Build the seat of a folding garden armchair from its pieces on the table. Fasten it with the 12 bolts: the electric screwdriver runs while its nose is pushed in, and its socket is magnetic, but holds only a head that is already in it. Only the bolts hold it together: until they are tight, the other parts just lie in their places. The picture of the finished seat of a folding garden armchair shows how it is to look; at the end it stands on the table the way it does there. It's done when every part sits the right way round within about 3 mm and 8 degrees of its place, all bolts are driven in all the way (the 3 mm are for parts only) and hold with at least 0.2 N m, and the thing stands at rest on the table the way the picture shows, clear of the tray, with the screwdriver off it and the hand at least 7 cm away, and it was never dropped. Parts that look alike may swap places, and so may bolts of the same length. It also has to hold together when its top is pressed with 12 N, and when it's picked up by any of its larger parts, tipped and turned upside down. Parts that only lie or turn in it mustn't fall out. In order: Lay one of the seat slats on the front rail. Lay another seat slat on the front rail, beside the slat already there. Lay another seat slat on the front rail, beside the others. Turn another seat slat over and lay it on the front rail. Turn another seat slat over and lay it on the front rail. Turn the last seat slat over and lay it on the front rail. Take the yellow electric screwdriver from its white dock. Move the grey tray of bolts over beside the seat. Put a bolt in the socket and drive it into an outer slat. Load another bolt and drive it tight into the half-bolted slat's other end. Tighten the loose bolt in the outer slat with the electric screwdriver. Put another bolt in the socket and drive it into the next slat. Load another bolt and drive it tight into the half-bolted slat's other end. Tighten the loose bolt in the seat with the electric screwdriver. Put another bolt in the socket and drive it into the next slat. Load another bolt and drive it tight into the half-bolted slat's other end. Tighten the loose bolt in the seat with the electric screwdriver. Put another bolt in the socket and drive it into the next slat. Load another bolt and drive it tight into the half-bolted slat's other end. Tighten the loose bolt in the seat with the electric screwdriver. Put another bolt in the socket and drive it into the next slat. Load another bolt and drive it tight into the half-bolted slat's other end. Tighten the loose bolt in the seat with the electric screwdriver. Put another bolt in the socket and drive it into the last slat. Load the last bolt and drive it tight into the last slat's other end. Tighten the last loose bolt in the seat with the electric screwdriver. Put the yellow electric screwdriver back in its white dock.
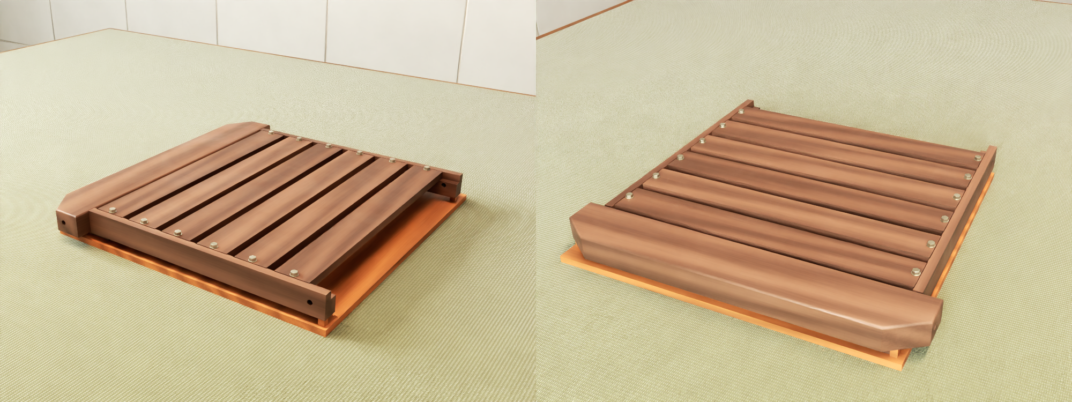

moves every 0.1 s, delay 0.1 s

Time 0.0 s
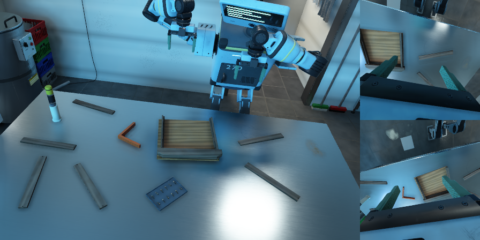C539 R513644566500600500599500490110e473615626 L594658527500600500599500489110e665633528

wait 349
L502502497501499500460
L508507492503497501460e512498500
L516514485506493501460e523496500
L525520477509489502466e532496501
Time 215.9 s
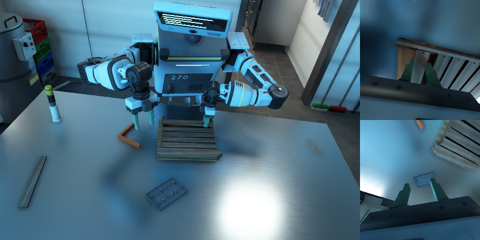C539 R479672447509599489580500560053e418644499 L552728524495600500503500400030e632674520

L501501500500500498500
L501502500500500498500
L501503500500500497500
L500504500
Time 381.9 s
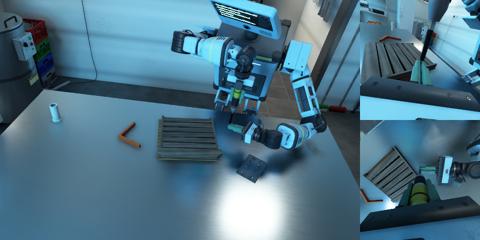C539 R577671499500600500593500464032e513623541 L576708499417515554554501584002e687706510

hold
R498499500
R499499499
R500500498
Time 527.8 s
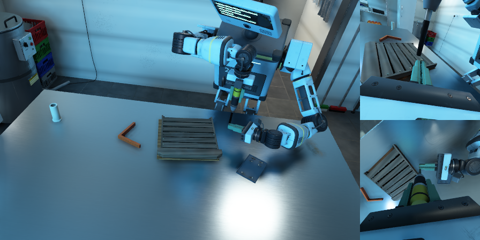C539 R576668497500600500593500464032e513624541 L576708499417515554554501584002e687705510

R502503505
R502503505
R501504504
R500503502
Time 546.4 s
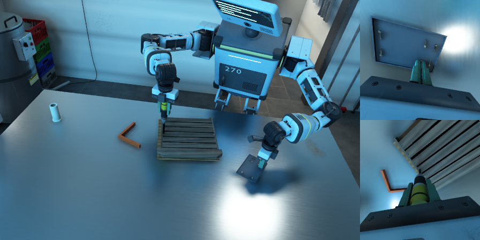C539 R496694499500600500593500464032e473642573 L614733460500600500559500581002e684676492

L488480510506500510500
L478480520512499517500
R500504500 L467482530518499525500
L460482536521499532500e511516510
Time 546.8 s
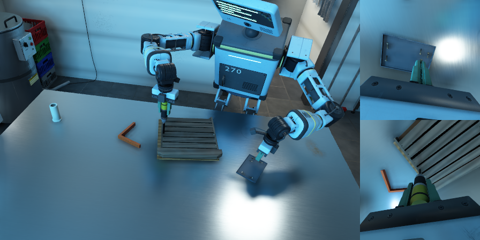C539 R496694499500600500593500464032e473642573 L605725468477596515558501582002e687678493

R500505500 L458482539523499535500
L459480540523499535500
L460478541524499535500
L463477539523499535500
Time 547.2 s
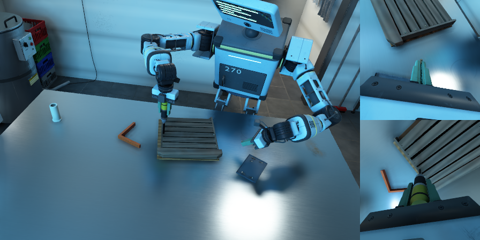C539 R496694499500600500593500464032e473642573 L586715487432557545556501583002e690689500

L468479536522499532500
L474481530518499527500
L481486521513499520500
L488492513508499512500
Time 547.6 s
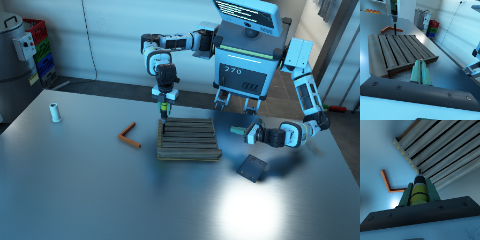C539 R496694499500600500593500464032e473642573 L578708498418521553555501584002e687703510

R500505500 L494497506504499506500
hold
hold
hold
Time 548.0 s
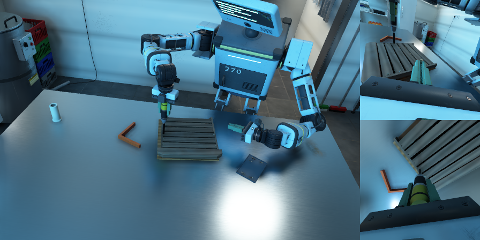C539 R496694499500600500593500464032e473642573 L576707499417515553554501584002e686705512

hold
hold
hold
R500505500
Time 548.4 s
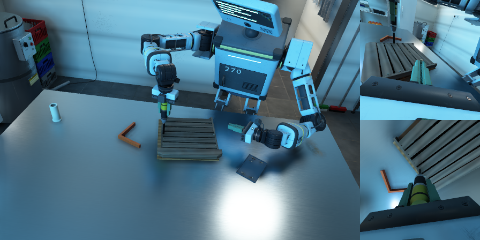C539 R496694499500600500593500464032e473642573 L576708499417515553554501584002e686705512

hold
hold
hold
hold
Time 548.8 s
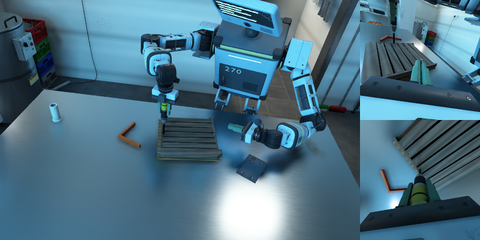C539 R496694500500600500594500465032e473643573 L576708499417515553554501584002e686705512

hold
hold
hold
hold
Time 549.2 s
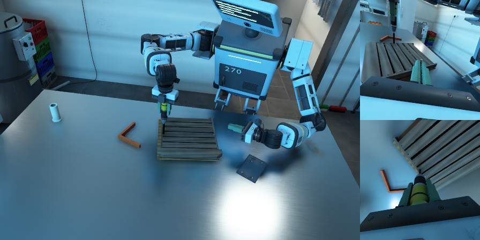C539 R496694499500600500593500464032e473643573 L576708499417515553554501584002e686705512

hold
hold
hold
hold
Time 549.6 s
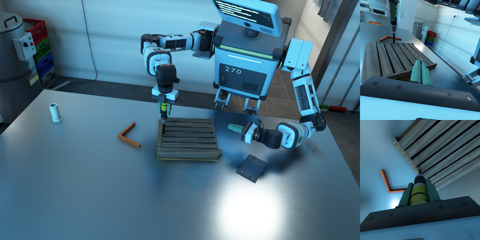C539 R496694499500600500593500464032e473643573 L576708499417515553554501584002e686705512

hold
hold
hold
hold
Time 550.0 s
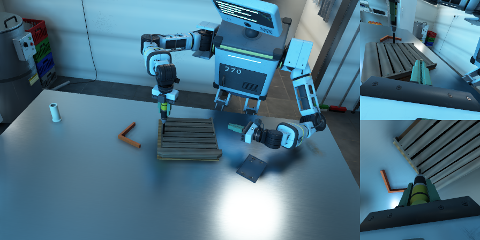C539 R496694499500600500593500464032e473643573 L576708499417515553554501584002e686705512

hold
R500504500500498500500
R500499500500496500500
R500479500e501488501
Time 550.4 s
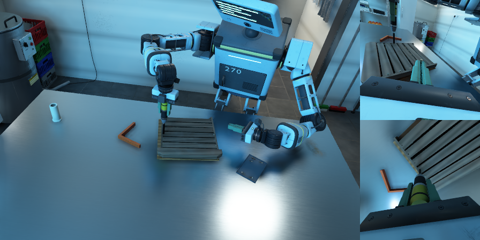C539 R496694500500600500594500467032e473642573 L576708499417515553554501584002e686705512

R502463500
R512468500
R524490502
R536500501
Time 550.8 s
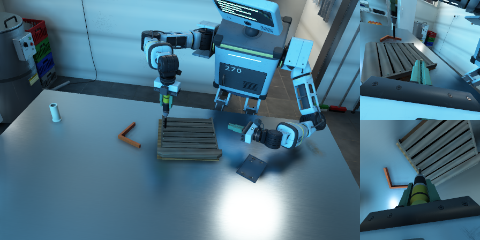C539 R501684500500600500594500467032e475637571 L576708499417515553554501584002e686705512

R545501501500501500500e509496486 L500500499
R550501502
R551500503
R552498502500501499500
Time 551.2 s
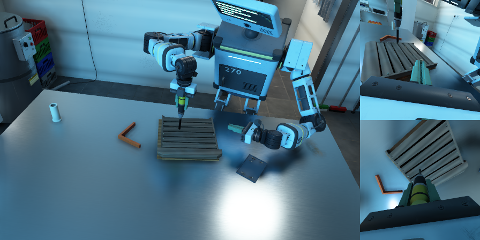C539 R522684500500600500594500466032e480636564 L576707499417515553554501584002e686706511

R551502502e519496478
R551503502500501500500
R550502502
R550502503
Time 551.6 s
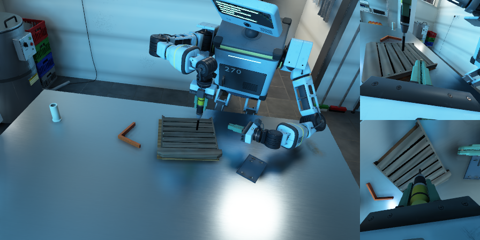C539 R546686501500600500594500465032e489635554 L576708499417515553554501584002e686706512

R548502502500501499500
R538507502e522500483
R525512501 Le500497499
R512513500e507504494
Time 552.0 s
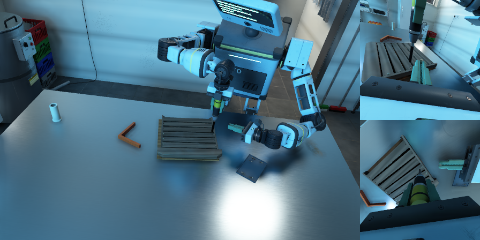C539 R560688501500600500593500464032e498636546 L576707499417515553554501584002e686704512

R503513501
R500504499
R499503500
R499502499
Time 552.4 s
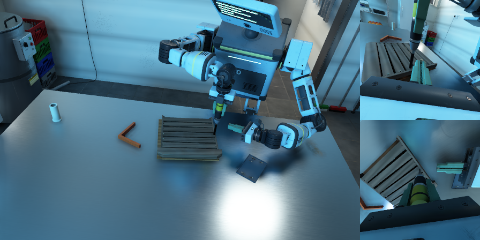C539 R561692501501600500593500464032e498638546 L576708499417515553554501584002e687706511

hold
R501501499
R502501501
hold
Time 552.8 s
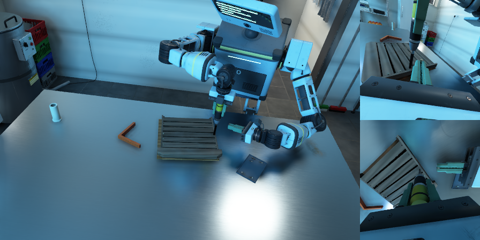C539 R561692501500600500593500464032e498638546 L576708499417515553554501584002e687706511

R500501502
R498501502
hold
R498501500
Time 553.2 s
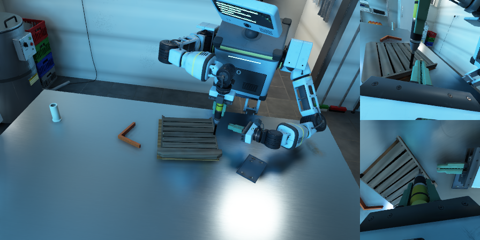C539 R561692502501600500593499464032e498638546 L576708499417515553554501584002e687706511

R498502499
R500502499
hold
R501504500
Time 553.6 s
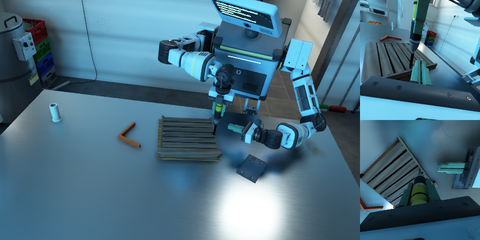C539 R561693501500600501593500464032e498638546 L576708499417515553554501584002e687706511

R500506500
R500506500
R500505500
R500505500
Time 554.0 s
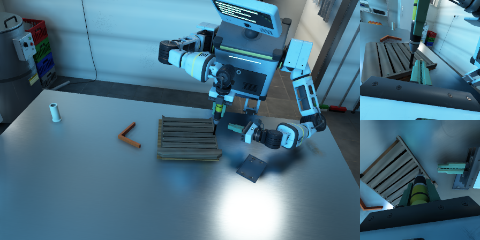C539 R561693501500600500593500464032e498638546 L576708499417515553554501584002e687706511

R500505500
R500505500
hold
hold
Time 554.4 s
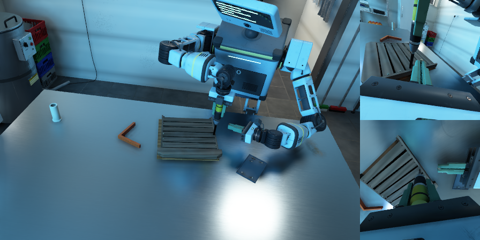C539 R561694501500600500593500464032e498638546 L576708499417515553554501584002e687706511

hold
hold
R500505499
hold
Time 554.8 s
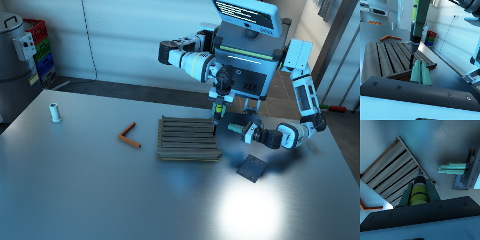C539 R561694501500600501593500464032e498639546 L576708499417515553554501584002e687706511

hold
hold
R500504500
hold
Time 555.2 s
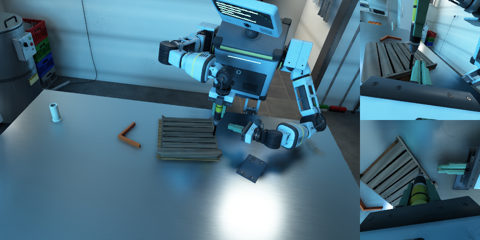C539 R561694501500600501593500464032e498639546 L576708499417515553554501584002e687706511

hold
hold
R500504500
hold
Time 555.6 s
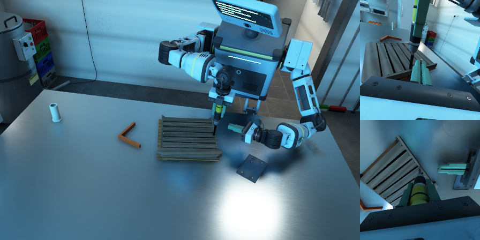C539 R561694501500600500593500464032e498639546 L576708499417515553554501584002e687706511

hold
R500504499
hold
hold
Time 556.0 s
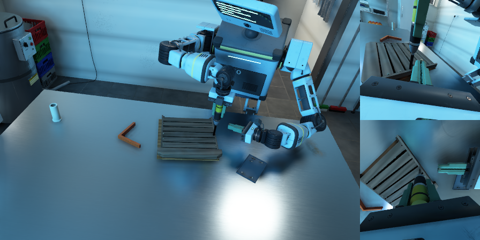C539 R561694501500600501593500464032e498639546 L576708499417515553554501584002e687706511

hold
hold
hold
hold
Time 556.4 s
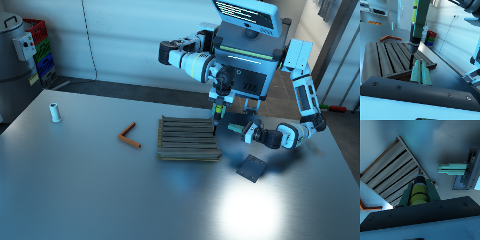C539 R561694501500600501594500465032e498639546 L576708499417515553554501584002e687706511

hold
hold
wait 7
R500503500499498500500
R500501500499497500500
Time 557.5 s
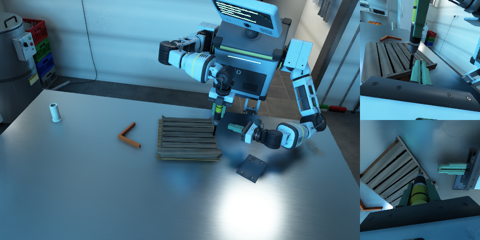C539 R561694502500600500594500465032e498639546 L576708499417515553554501584002e687706511

R500483500500497500500
R500462499
R502457499500500500500e504476502
R504465499500501500500
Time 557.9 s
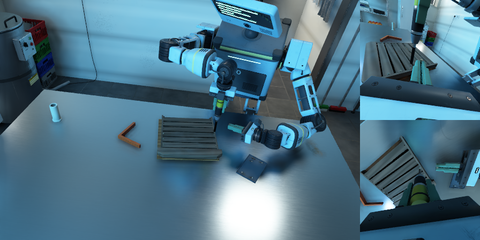C539 R561683501500600501595500467032e499633546 L576708499417515553554501584002e687705511

R510464497500502500500
R516459495500503500500
R525467493
R529486492500501500500
